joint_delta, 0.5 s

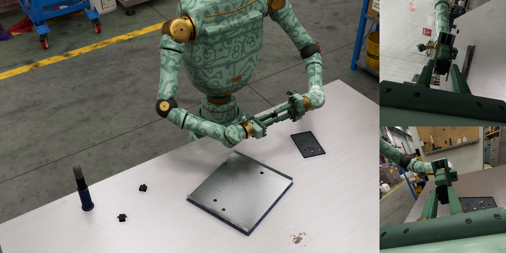R joints 37 32 -56 84 -53 60 -122, 440 -15 139, 0 100 2, 100 0 0, 22. L joints 34 30 -51 84 -61 61 -26, 441 7 139, -1 -100 -1, 0 1 -100, 36. Torso joints 327. Base. Camera 1616 -1015 1380, -68 35 -64, 50 86 -5

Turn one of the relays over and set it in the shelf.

R522560488522471505526495 L500569508531500522507500
